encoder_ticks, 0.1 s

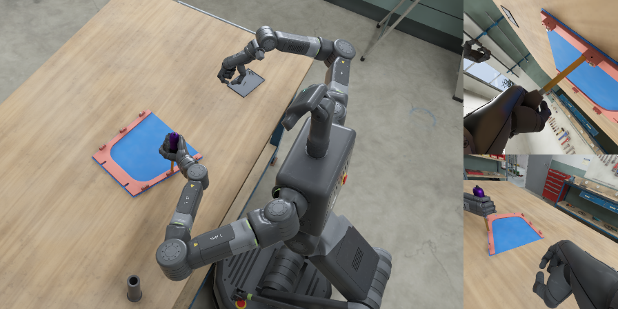R joints 89 80 -67 115 102 -62 20, 450 -280 194, -12 33 -94, 94 35 0, 0, tips 18 36 106, 19 58 108, 6 44 74, -10 40 66, -21 39 59. L joints 76 46 -86 125 -9 -48 -10, 557 72 153, 99 10 -8, -9 98 15, 0, tips 36 -62 103, 20 -35 71, 5 -34 71, -9 -30 67, -21 -29 65. Torso joints 193. Base. Camera 2 1030 1631, 17 -57 -80, -89 -43 12
3066,2959,1285,3353,3207,1338,2277,0,18,36,106,19,58,108,6,44,74,-10,40,66,-21,39,59,2915,2573,1067,3468,1948,1505,1929,0,36,-62,103,20,-35,71,5,-34,71,-9,-30,67,-21,-29,65,193,0,0,2048

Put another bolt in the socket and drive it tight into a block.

3067,2959,1285,3353,3207,1337,2277,0,18,36,106,19,58,108,6,44,74,-10,40,66,-21,39,59,2912,2569,1066,3468,1943,1489,1926,0,34,-65,102,21,-43,57,5,-44,59,-10,-41,53,-22,-39,47,192,0,0,2048
